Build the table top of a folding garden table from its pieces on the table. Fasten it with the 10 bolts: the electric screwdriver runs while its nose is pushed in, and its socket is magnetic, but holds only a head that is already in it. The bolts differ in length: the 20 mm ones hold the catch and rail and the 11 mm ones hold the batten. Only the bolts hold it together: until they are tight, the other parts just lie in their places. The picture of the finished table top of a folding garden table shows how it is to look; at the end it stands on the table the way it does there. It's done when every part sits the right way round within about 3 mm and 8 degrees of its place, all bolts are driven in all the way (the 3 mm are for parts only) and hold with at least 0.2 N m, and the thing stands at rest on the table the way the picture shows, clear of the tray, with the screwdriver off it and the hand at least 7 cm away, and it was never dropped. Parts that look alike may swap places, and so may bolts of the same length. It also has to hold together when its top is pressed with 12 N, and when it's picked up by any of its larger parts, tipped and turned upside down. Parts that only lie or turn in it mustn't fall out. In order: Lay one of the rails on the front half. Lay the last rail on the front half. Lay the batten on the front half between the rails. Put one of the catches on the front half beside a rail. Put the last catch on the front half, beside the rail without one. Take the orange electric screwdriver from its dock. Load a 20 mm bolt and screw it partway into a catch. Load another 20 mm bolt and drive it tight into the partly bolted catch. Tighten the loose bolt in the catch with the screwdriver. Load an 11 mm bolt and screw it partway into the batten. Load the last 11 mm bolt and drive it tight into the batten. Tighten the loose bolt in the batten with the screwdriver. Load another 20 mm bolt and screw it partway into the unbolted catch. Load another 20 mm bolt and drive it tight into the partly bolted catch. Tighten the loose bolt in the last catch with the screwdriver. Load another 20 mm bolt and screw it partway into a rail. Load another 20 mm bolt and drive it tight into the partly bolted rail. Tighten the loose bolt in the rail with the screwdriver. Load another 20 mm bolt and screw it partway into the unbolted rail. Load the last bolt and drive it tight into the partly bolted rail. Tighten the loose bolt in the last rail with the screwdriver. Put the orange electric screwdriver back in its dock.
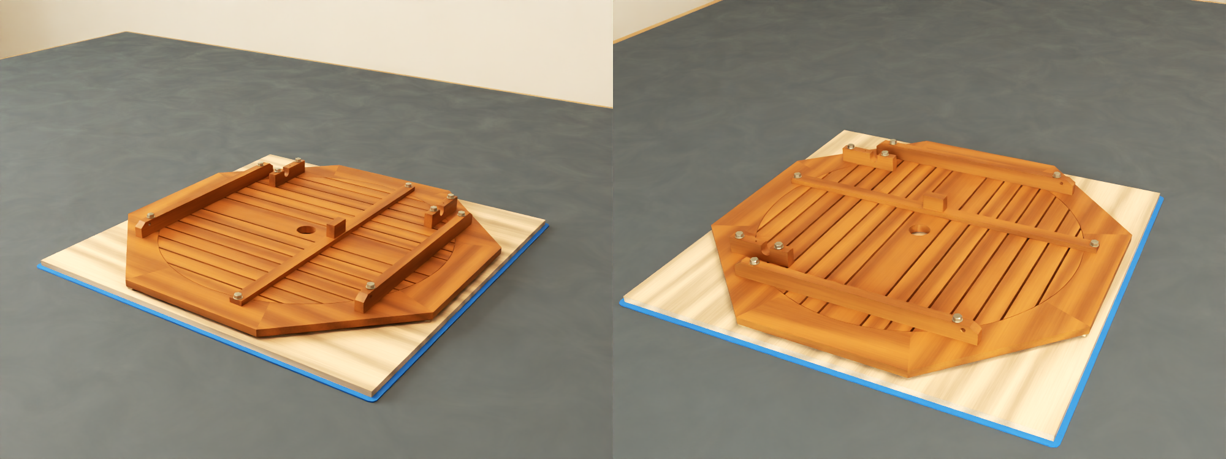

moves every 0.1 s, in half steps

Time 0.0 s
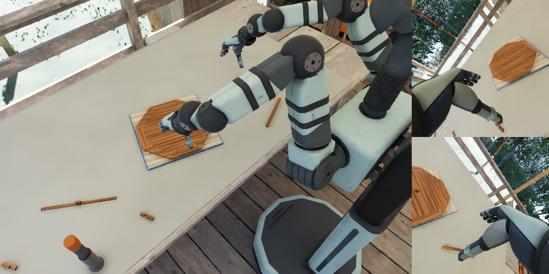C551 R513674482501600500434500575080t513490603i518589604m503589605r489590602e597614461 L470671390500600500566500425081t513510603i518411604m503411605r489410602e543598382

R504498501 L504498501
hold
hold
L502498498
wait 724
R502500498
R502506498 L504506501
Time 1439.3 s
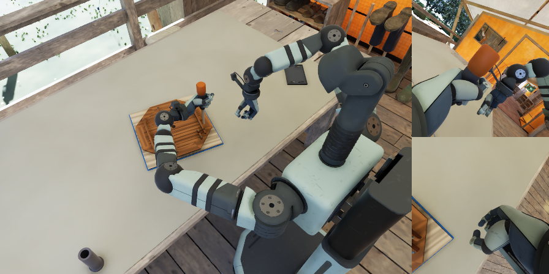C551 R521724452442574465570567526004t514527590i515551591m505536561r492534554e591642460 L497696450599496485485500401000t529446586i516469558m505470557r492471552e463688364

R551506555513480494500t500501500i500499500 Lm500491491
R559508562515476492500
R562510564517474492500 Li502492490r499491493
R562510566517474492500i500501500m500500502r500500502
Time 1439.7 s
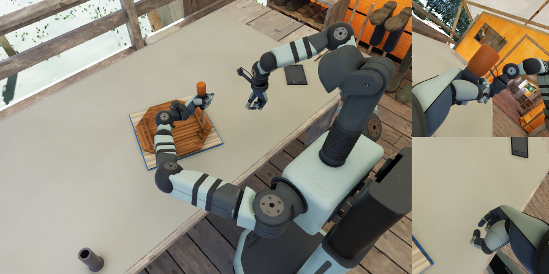C551 R533725464452580464567560543003t515528590i515550591m506536559r492534553e597639460 L497696450599496485485500401000t530446586i516469558m505470557r492472551e463688364

R564508567515474492500i500500501
R564508567517474492500
R566510567517474490500m500500502r500500501
R564508565517474490500
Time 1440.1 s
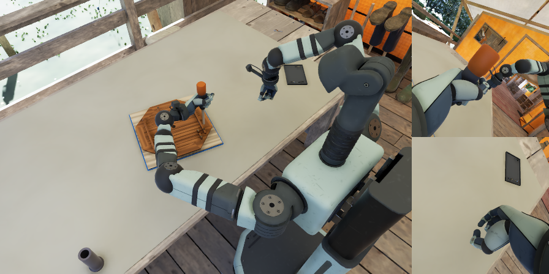C551 R549728481466588466559548565002t515528590i515550592m506536561r492534555e603638460 L497696450599496486485499401000t530447586i517469558m505470557r492472551e463688364

R564506565517474492500
R562506564517474492500e529508510
R562510566517474492500 Li501492490
R562510566517474492500
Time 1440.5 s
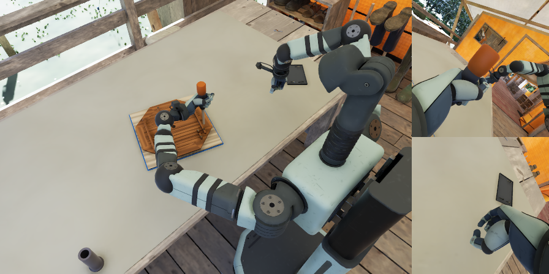C551 R562731496478593471547536580002t515528590i515550592m506536562r492534555e610639462 L497696450599496486485500401000t530447586i517469558m505470557r492472551e463688364

R564508565517474492500
R565510563517474492500
R566512563517476492500
R566512565517474492500
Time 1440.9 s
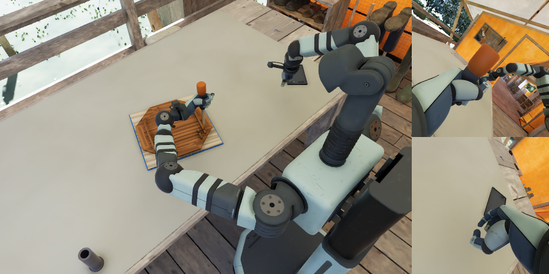C551 R575733509487597478534525591002t515528590i515550592m506536562r492534555e618641463 L497696450599496486485499401000t530447586i517469558m505470557r492472551e463688364

R564510567517474490500
R560510564517476492500 Lm499491491
R555510558515478494500
R543520542511484495500
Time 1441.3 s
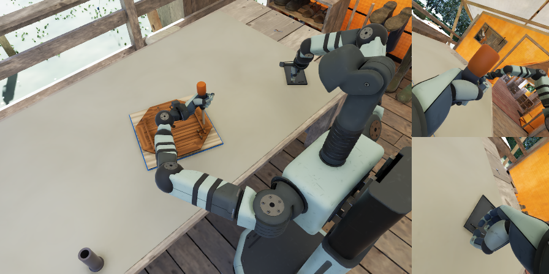C551 R589736524496599488517512598002t515528590i515550592m506536562r492534555e626645464 L497696450599496486485499401000t530447586i517469558m504470557r492472551e463688364

R527532524506490497500 Lm500491491
R513534510504494497500
R504526501
R501514496
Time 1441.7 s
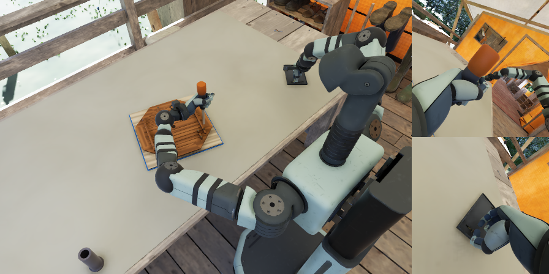C551 R594743529500600493510507599002t515528590i515550592m506536562r492534555e627649466 L497696450599496486485499401000t530447586i517469558m504470557r492472551e463688364

hold
hold
Lm501491491
hold
hold
Lr499491494
hold
hold
hold
Lm500491491
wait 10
Lm499491491
hold
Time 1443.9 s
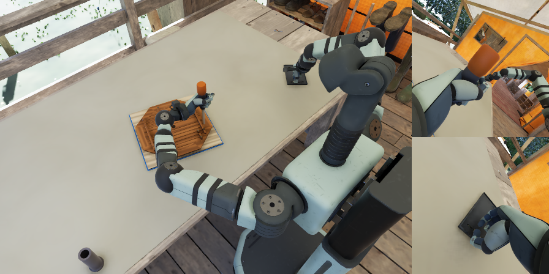C551 R594744529500600493511507599002t515528590i515550592m506536562r492534555e626649466 L497696450599496485485499401000t530447586i517469558m504470557r492472552e463688364

hold
Lm500491491
Li501492490
Lr500491493
hold
hold
Lm501491491
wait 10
Lm499491491
hold
R500500498
R496504498 Lm500491491r499491494
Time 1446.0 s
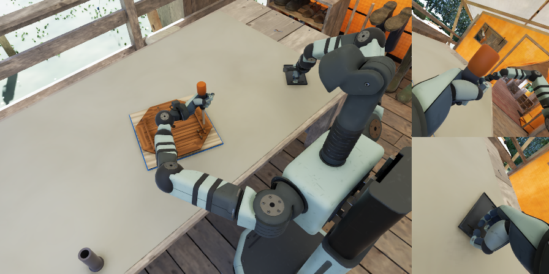C551 R594744529500600493511507599002t515528590i515550592m506536562r492534555e626649466 L497696450599496485485499401000t530447586i517469558m504470557r492472551e463688364

R492508499
R492510499
R494510499500498502500
R498510500
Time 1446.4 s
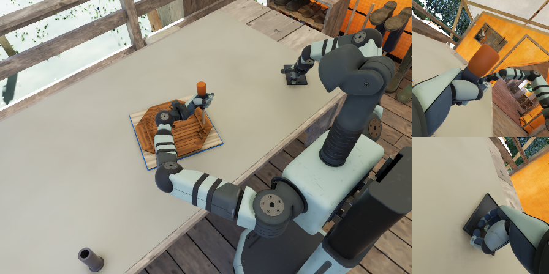C551 R592746529499600492510508599002t515528590i515550592m506536562r492534555e625651468 L497696450599496486485499401000t530447586i517469558m504470557r492472552e463688364

R502508498
hold
Lm501491491
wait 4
Lm500491491
hold
Rt500500501
hold
hold
Lr499491493
R500500498
hold
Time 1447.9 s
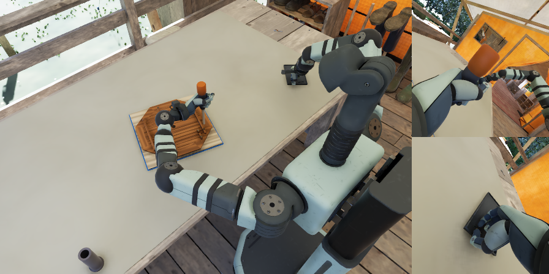C551 R592747529499600492510508599002t514529591i515550592m506536562r492534555e625651468 L497696450599496485485499401000t530447586i517469558m505470557r492472551e463688364

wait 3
R500498500 Lm499491491
R502498502t500500499
R501500504
hold
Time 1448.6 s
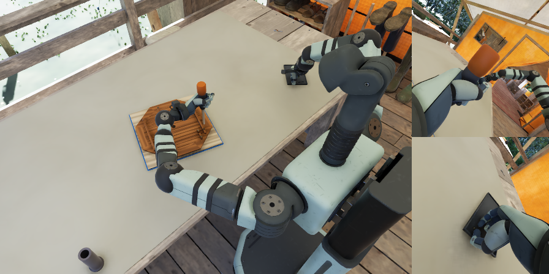C551 R592748530499600492510508599002t514529590i515550592m506536562r492534555e625652468 L497696450599496485485499401000t530447586i517469558m504470557r492472551e463688364

R500498500
Rt500500501i500501500
Lm501491491
Rt500501501i500498500
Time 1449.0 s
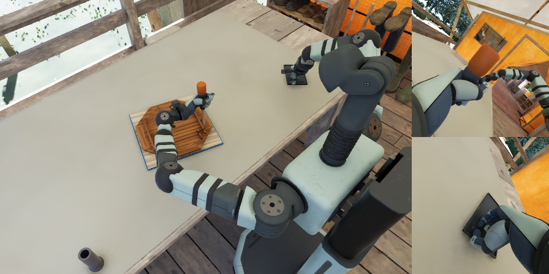C551 R592748531499600492510508599002t514529591i515550592m506536562r492534555e624652468 L497696450599496485485499401000t530447586i517469558m504470557r492472551e463688364

Rt500505500i500495500
hold
R501500496t500505500i501495500
Rt500504500i501496500
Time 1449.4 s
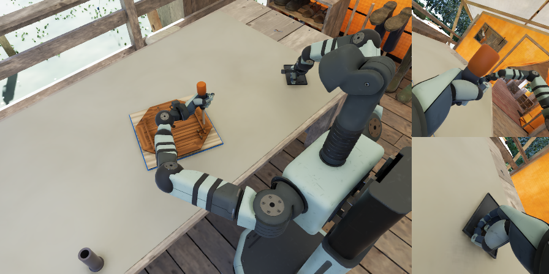C551 R592748531499600493510508599000t514533591i516545592m506536562r492534555e624652468 L497696450599496485485499401000t530447586i517469558m505470557r492472551e463688364

Rt500501500i500499500
Rt500501498i500498498m500500499
Rt501503497i501496497m500500497r500500497 Lr500491494
hold
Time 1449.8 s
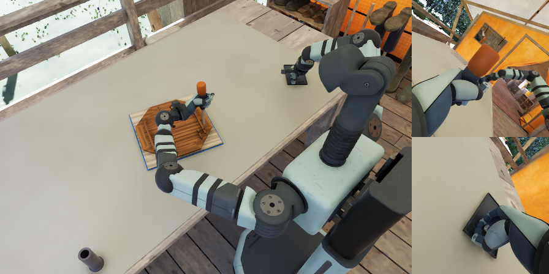C551 R592748530499600492510508599000t514534590i516545592m506536561r492534555e624652468 L497696450599496486485499401000t530447586i517469558m505470557r492472551e463688364

Rm500500497
Ri500496498m500500497r500500498
R500498498r500500498
Rm500500497r500500498
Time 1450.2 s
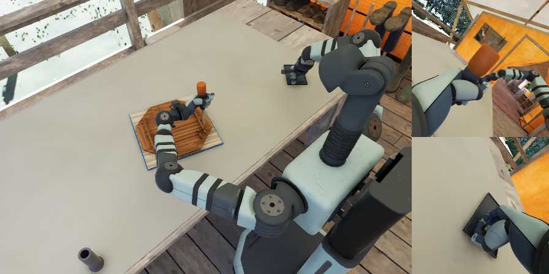C551 R592748530499600492510508599000t515533590i516544591m506536558r492534552e624652468 L497696450599496485485499401000t530447586i517469558m505470557r492472552e463688364

Rr500500498
Rm500500498r500501498
Rm500501498
Rr500501499
Re442472493 Lm499491491
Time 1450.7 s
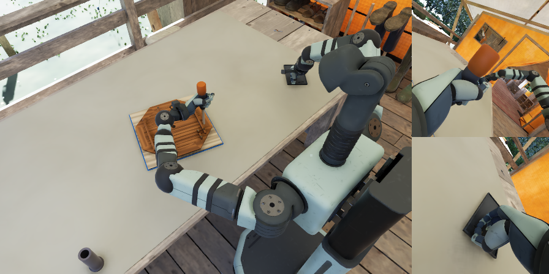C551 R592748530499600492510508599000t515533590i516544591m506537554r492535549e624652468 L497696450599496485485499401000t530447586i517469558m505470557r492472552e463688364

Lr499491493
hold
hold
hold
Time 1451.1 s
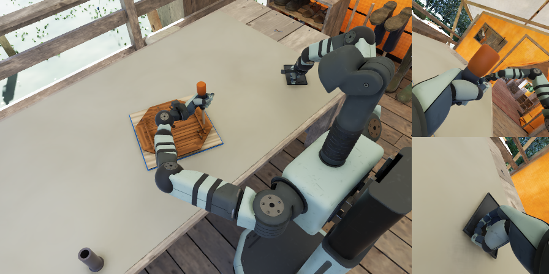C551 R592748530499600492510508599000t515533590i516544591m506537554r492536549e618648467 L497696450599496485485499401000t530447586i517469558m504470557r492472551e463688364

hold
R500494498t500503499i500498499m500500501 Li502493489m501491491
R500488498t500502499r500500501
R500478498m500500502
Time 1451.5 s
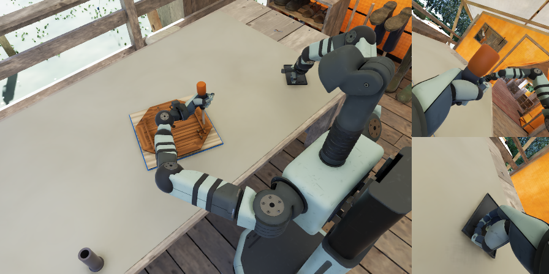C551 R592747531499600492510508599000t515533590i516544592m506537555r492536549e618647467 L497696450599496485485499401000t530447586i517469558m505470557r492472551e463688364

R500472498t500502500r500499502
R502472498t500501500m500499502
R502476498
R502486498i500499499m500500502r500500501 Li501492490
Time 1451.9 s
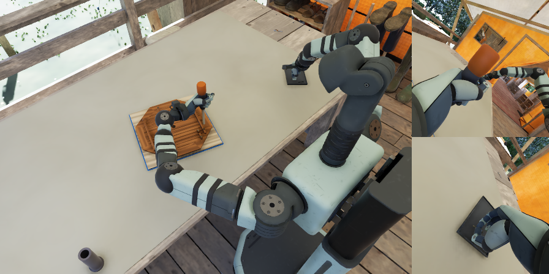C551 R592741531499600493510508599000t515533590i516544592m506536557r492535551e619645465 L497696450599496485485499401000t530447586i517469558m505470557r492472551e463688364

hold
Rr500500501
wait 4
Rm500500501 Li501492490
Lr499490494
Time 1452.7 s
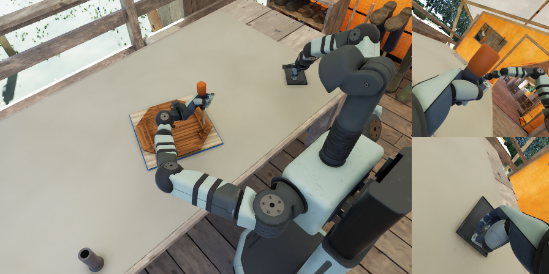C551 R592741531499600492510508599000t515533590i516544592m506537558r492535552e619644465 L497696450599496485485499401000t530447586i517469558m505470557r492472551e463688364

hold
hold
Lm499491490
Rr500500501
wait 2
Li501492490
hold
Lm501491491
Lr500491493
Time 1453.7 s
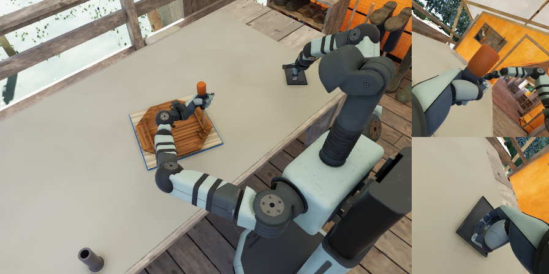C551 R592741531499600492510508599000t515533590i516544592m506537559r492535553e619644465 L497696450599496485485499401000t530447586i517469558m504470557r492471552e463688364

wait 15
Lr499491494
hold
Lm499491491
hold
hold
Lm500491491
hold
hold
hold
hold
Ri500498499
Lm501491491
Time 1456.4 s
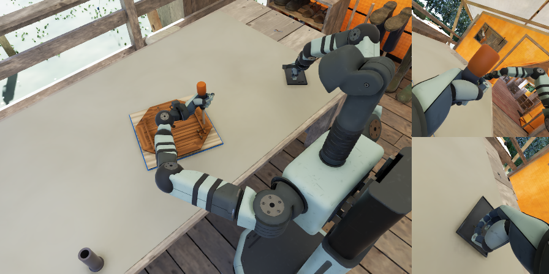C551 R592741531499600492510508599000t515533590i516544592m506537559r492535553e619644465 L497696450599496485485499401000t530447586i517469558m504470557r492472552e463688364

hold
hold
hold
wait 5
R501490496 L502490496502500502500m500491491
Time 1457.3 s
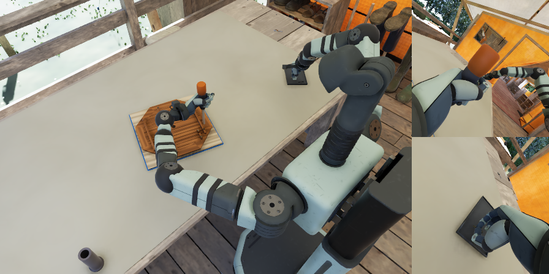C551 R592741531499600492510508599000t515533590i516544592m506537559r492535553e619644465 L497696450599496485485499401000t530447586i517469558m505470557r492472552e463688364

R501480496 L504480497
R493470493498504502500 L513470496508498501500
R481466488492510503500 L523466497518496500500
R474468483487514506500 L535464494528494500500
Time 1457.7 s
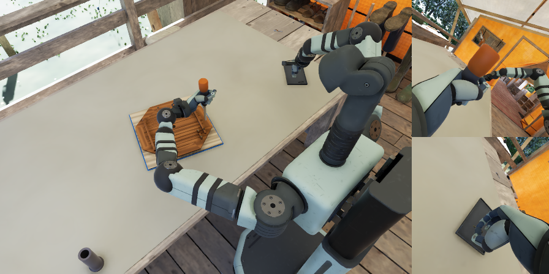C551 R591736529497599490513511599000t515533590i516544592m506537559r492535553e618642463 L500691450599497487487506401000t530447586i517469558m505470557r492472552e463685363

R470474480485516508500 L545462494534494498500e497498494
R470478480485516508500 L551458496536494499500
R469478478485518508500 L555458499536492499500
R469478478483518508500 L555458499536492499500
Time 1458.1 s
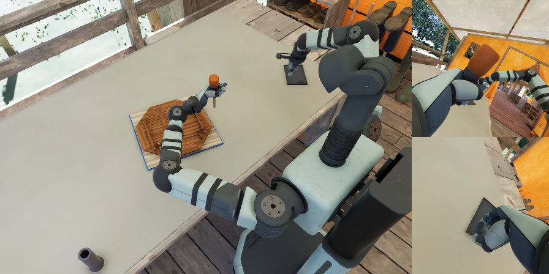C551 R585732526491598481523521595000t515533590i516544592m506537559r492535553e615640462 L509684450600498490491528405000t530447586i517469558m505470557r492472552e462683363

R469478478483516508500 L553458497536492499500
R469476478485516508500 L551458496538492499500
R468476480485516508500 L551458496539492497500m499491491
R468476480483518508500 L553460495539492497500
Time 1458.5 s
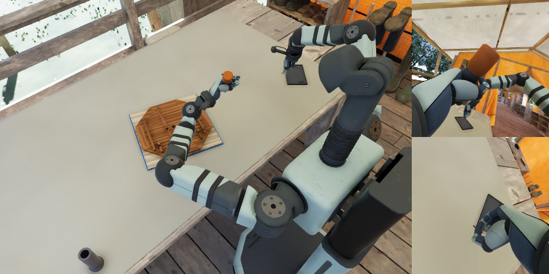C551 R576727521480593470534535587000t515533590i516544592m506537559r492535553e612639461 L522674450600498497498557418000t530447586i517469558m505470557r492472552e464682366

R470480480483518508500 L551462496536492499500
R469480478485516508500 L551460496536492499500
R469480478485516510500 L551458494536494499500
R471478478485518510500 L547460494533494498500
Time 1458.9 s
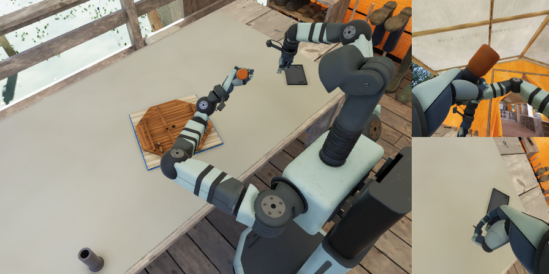C551 R569722516470587462542548577000t515533590i516544592m506537559r492535553e609639461 L533666450600496502504577436000t530447586i517469558m504470557r492472552e468682373

R470478480483518508500 L539466497528494500500m501491491
R468478480483516508500 L529476498520496501500
R468478480485516508500 L517484496512498500500
R471476478485516508500 L509490495506498499500r499491493
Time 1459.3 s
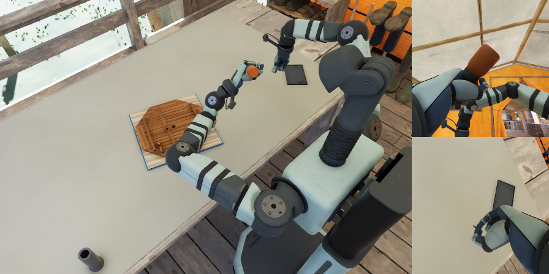C551 R562718513459580456548560565000t515533590i516544592m506537559r492535553e607639461 L539661451600495504507586449000t530447586i517469558m505470557r492472552e471681377

R471476478485516508500
R469478478483518508500
R467478478483518508500
R469478478485516508500
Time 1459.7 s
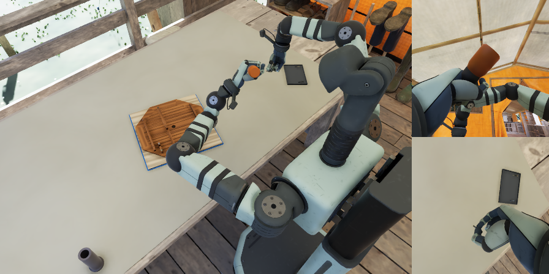C551 R555713508449572453551570550000t515533590i516544592m506537559r492535553e605640462 L540660450600494505507586450000t530447586i517469558m505470557r492472551e471681377

R469478476485516510500
R469478476485518510500
R471478476485518508500 L501498496
R469480476483516508500
